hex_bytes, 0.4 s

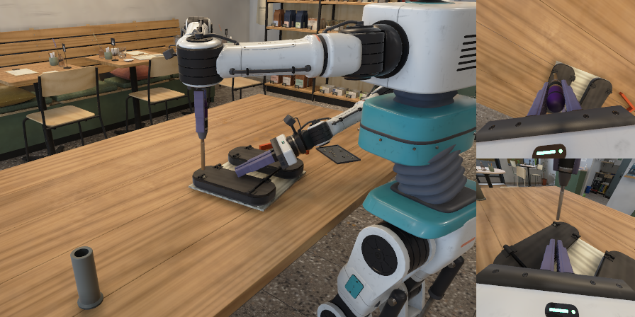R 7 506 1064, -90 44 -7, -7 0 100, 6. L -102 360 1054, -1 100 0, 6 0 100, 32. Base. Camera 565, 0 40 92, 100 0 0

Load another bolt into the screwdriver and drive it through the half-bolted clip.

800800800800800800EFD800800800800800800FFF800800800
